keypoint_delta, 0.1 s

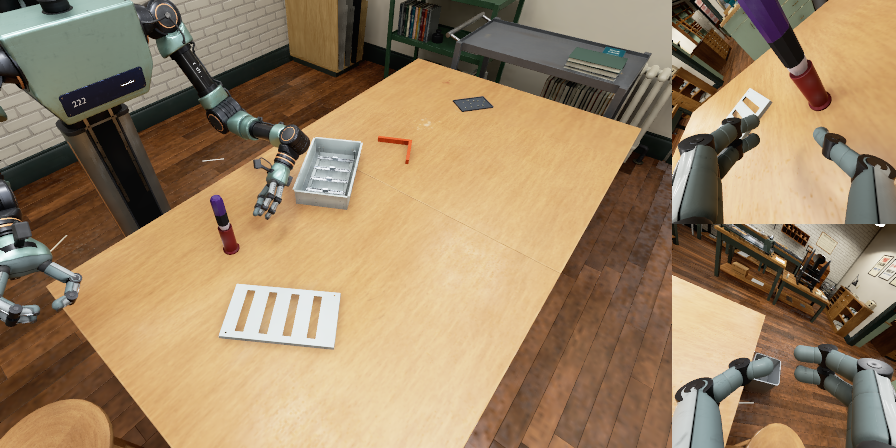R -457 532 317, 61 36 -71, -52 -49 -70, 20, tips 0 -19 129, 12 18 131, -12 18 131. L -221 773 790, -40 52 -76, -49 58 65, 59, tips 0 41 145, 12 -35 146, -12 -35 146. Base. Camera 877, -1 72 69, 100 1 0

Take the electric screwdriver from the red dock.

R500500500500500500500500500t500501500i500500500m500500500 L491509499463464500490482496t500500500i500495500m500495500 B500500500
